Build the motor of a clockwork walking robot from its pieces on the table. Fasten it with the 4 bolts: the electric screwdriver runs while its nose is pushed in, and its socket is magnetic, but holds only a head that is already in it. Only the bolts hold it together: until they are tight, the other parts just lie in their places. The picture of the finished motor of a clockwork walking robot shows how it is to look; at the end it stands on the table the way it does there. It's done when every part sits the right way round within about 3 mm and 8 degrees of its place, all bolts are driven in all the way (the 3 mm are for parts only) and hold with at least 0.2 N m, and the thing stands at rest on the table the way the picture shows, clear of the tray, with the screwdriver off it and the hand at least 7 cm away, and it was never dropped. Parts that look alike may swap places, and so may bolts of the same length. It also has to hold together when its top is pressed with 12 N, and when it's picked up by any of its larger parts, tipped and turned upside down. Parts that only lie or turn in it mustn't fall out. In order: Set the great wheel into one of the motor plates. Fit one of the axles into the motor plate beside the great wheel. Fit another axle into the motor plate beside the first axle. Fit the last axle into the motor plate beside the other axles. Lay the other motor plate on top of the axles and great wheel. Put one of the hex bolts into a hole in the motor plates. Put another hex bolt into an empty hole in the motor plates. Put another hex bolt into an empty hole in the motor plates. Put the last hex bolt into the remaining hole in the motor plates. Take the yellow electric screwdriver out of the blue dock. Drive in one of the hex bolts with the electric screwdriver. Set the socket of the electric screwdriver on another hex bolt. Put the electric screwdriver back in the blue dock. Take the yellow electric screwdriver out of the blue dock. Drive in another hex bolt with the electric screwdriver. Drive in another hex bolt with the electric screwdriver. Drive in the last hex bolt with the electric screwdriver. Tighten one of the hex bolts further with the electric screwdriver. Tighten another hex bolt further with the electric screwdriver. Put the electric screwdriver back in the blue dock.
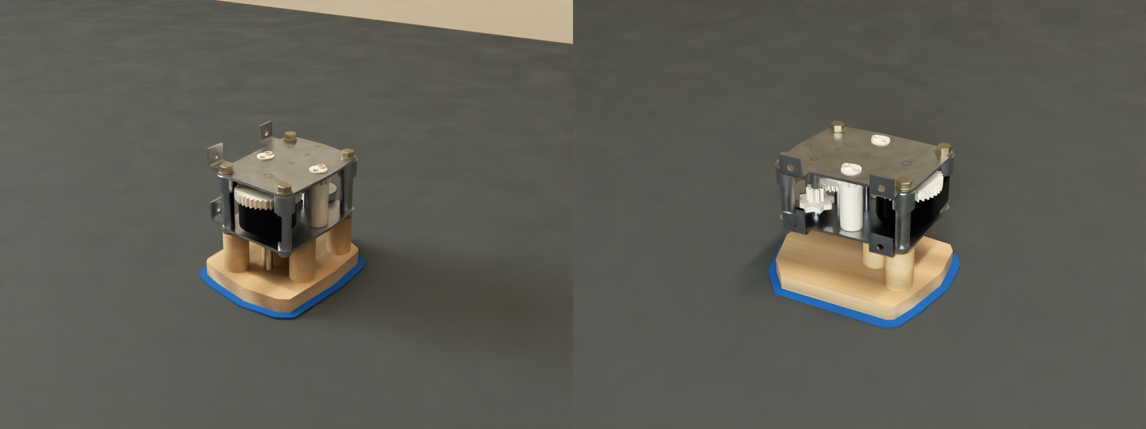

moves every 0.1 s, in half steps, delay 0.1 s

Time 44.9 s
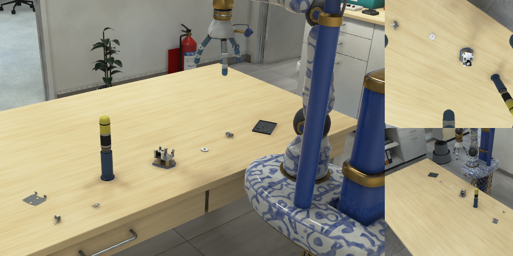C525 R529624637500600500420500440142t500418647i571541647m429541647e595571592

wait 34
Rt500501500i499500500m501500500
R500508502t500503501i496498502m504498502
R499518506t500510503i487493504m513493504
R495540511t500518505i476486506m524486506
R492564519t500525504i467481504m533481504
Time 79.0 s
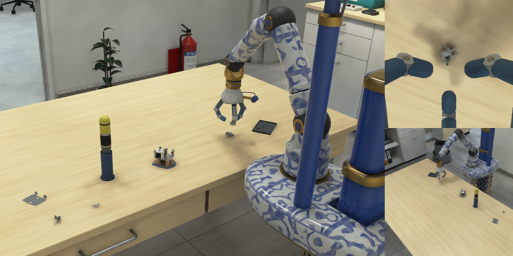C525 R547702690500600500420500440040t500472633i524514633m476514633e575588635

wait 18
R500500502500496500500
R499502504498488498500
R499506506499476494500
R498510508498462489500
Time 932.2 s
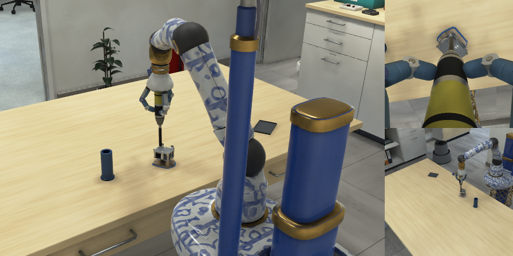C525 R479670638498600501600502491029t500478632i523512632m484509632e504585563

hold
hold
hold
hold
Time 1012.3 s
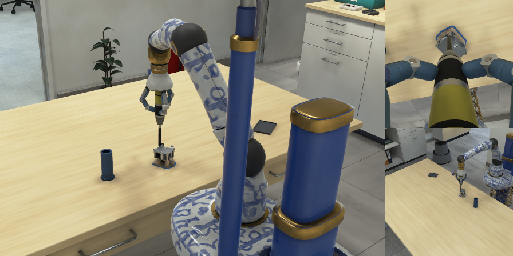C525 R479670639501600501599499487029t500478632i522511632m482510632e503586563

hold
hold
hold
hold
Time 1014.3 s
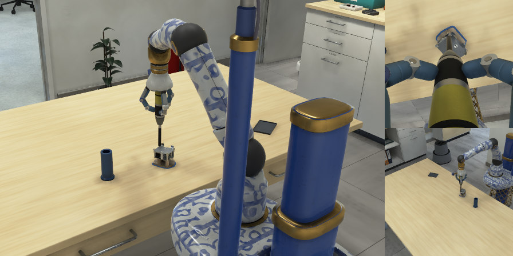C525 R479670639501600501599500487029t500478632i522511632m482510632e503586563

hold
hold
hold
hold
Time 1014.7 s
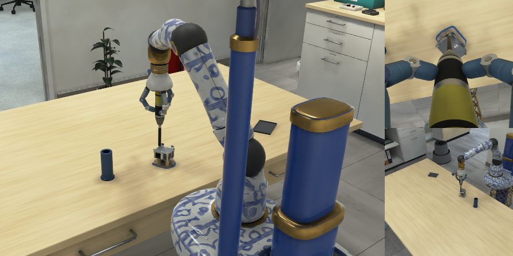C525 R479670639501600501599500487029t500478632i522511632m482510632e503586563

hold
Ri481487486
hold
hold
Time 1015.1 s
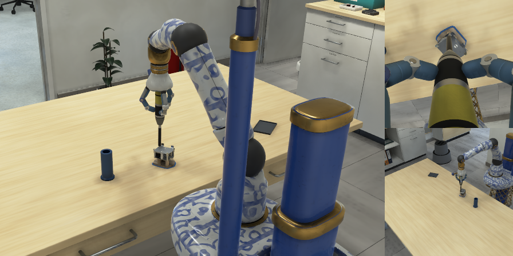C525 R479670639501600501599500487029t500478632i522511632m482510632e503586563

hold
hold
hold
hold
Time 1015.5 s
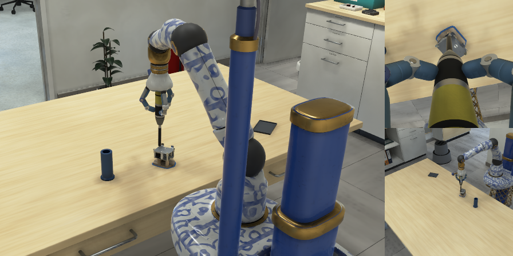C525 R479670639501600501599500487029t500478632i522511632m482510632e503586563

hold
hold
Rm518488486
hold
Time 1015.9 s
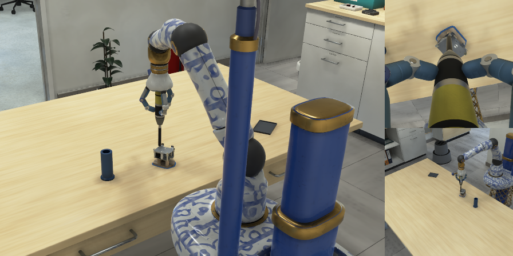C525 R479670639501600501599499487029t500478632i522511632m482510632e503586563

hold
hold
hold
hold
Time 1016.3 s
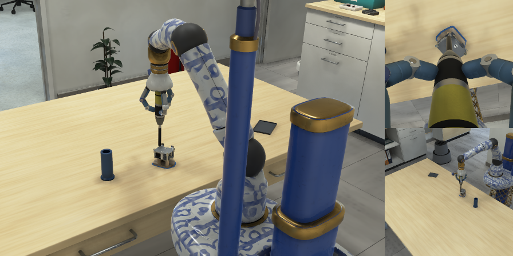C525 R479670639501600501599499487029t500478632i522511632m482510632e503586563

hold
hold
hold
hold
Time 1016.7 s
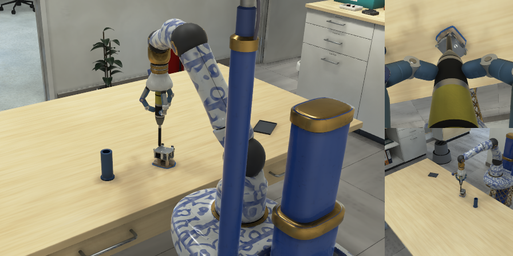C525 R479670639501600501599499487029t500478632i522511632m482510632e503586563

hold
hold
hold
hold
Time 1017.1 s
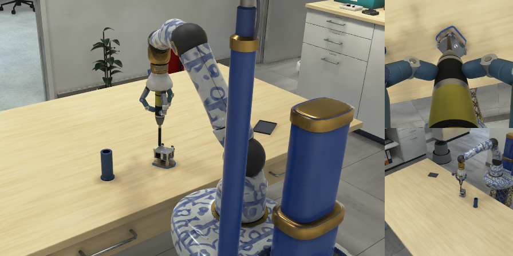C525 R479670639501600501599499487029t500478632i522511632m482510632e503586563

hold
hold
hold
hold
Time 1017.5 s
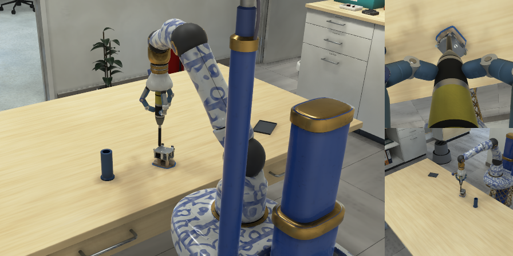C525 R479670639501600501599499487029t500478632i522511632m482510632e503586563

hold
hold
hold
hold
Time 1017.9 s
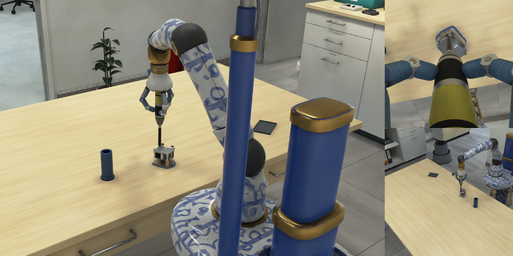C525 R479670639501600501599499487029t500478632i522511632m482510632e503586563

hold
hold
hold
hold
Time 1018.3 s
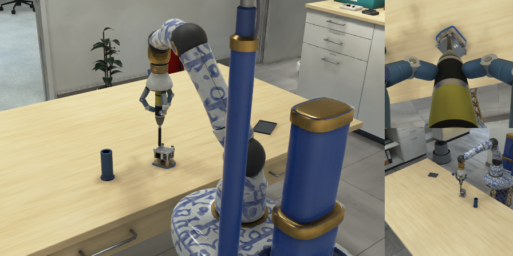C525 R479670639501600501599499487029t500478632i522511632m482510632e503586563

hold
hold
hold
hold
hold
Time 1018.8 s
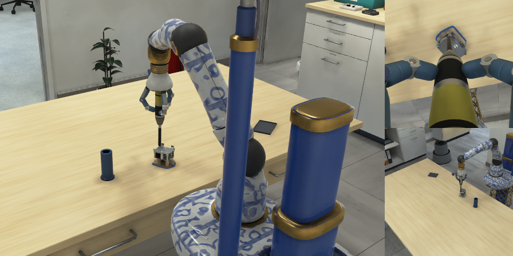C525 R479670639501600501599499487029t500478632i522511632m482510632e503586563

Ri481488486
hold
hold
hold
hold
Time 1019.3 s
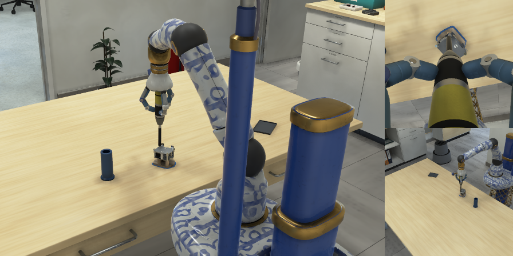C525 R479670639501600501599499487029t500478632i522512632m482510632e503586563

hold
hold
hold
Rm519489486
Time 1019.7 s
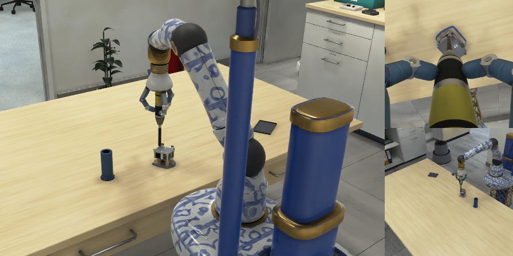C525 R479670639501600501599499487029t500478632i522512632m482510632e503586563

Ri481487486
hold
hold
hold
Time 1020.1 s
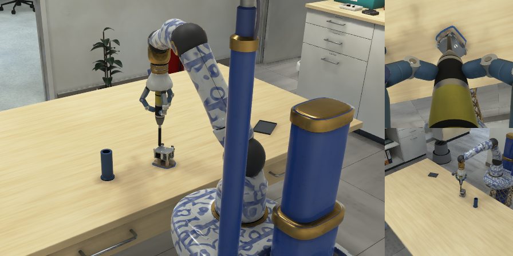C525 R479670639501600501599499487029t500478632i522512632m482510632e503586563

hold
hold
hold
hold
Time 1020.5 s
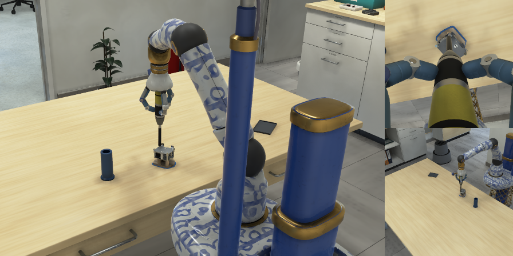C525 R479670639501600501599499487029t500478632i522512632m482510632e503586563

hold
hold
hold
hold
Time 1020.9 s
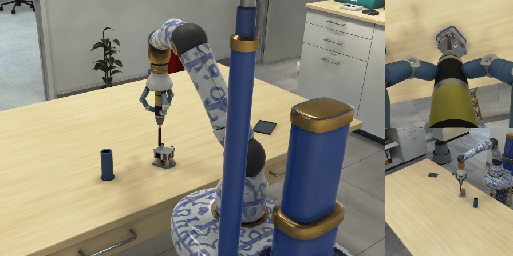C525 R479670639501600501599499487029t500478632i522512632m482510632e503586563

hold
hold
hold
hold
